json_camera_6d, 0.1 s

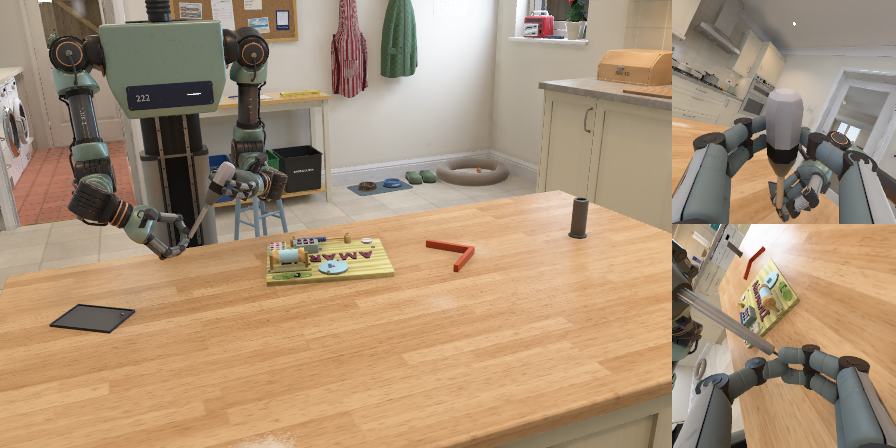R -347 46 1395, 80 41 44, -17 86 -49, 0, tips 0 -4 128, 12 3 130, -12 4 130. L -265 -98 1378, -40 4 -91, -80 -49 34, 27, tips 0 22 144, 12 -23 146, -12 -23 146. Base. Camera 617, -4 -94 -34
{"right": {"position": [-0.347, 0.046, 1.395], "rotation": [0.576, -0.316, -0.754, -0.170, 0.856, -0.488], "gripper": 0.000, "thumb": [0.000, -0.004, 0.128], "index": [0.012, 0.003, 0.130], "middle": [-0.012, 0.004, 0.130]}, "left": {"position": [-0.265, -0.098, 1.378], "rotation": [0.439, -0.869, -0.229, -0.802, -0.494, 0.335], "gripper": 0.027, "thumb": [0.000, 0.022, 0.144], "index": [0.012, -0.023, 0.146], "middle": [-0.012, -0.023, 0.146]}, "base": [0.000, 0.000, 0.000]}

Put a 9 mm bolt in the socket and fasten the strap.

{"right": {"position": [-0.350, 0.050, 1.394], "rotation": [0.577, -0.315, -0.753, -0.171, 0.856, -0.489], "gripper": 0.011, "thumb": [0.000, -0.016, 0.130], "index": [0.012, 0.015, 0.131], "middle": [-0.012, 0.015, 0.131]}, "left": {"position": [-0.260, -0.106, 1.376], "rotation": [0.433, -0.870, -0.237, -0.801, -0.492, 0.342], "gripper": 0.013, "thumb": [0.000, -0.009, 0.128], "index": [0.012, 0.004, 0.136], "middle": [-0.012, 0.002, 0.137]}, "base": [0.000, 0.000, 0.000]}
